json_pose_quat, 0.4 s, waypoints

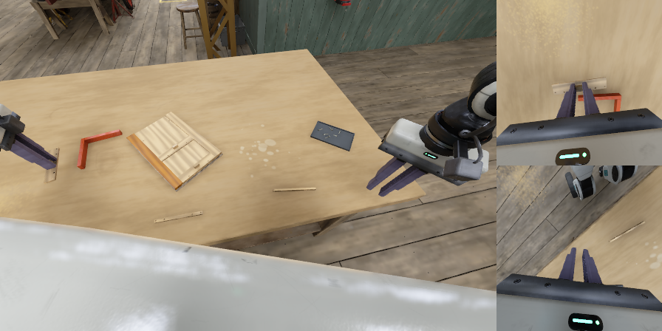R 372 -272 132, 0 -1 -100, 50 86 -1, 17. L 361 663 63, -1 0 -100, 82 57 0, 17. Base. Camera 140 10 516, 54 8 -84, 14 -99 0
{"right": {"position": [0.372, -0.272, 0.132], "rotation": [0.000, -0.260, -0.966, 0.003], "gripper": 0.017}, "left": {"position": [0.361, 0.663, 0.063], "rotation": [0.003, -0.465, -0.885, 0.000], "gripper": 0.017}, "base": [0.000, 0.000, 0.000]}

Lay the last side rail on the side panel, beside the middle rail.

{"left": {"position": [0.445, 0.556, 0.071], "rotation": [0.000, -0.666, -0.746, -0.001], "gripper": 0.000}}
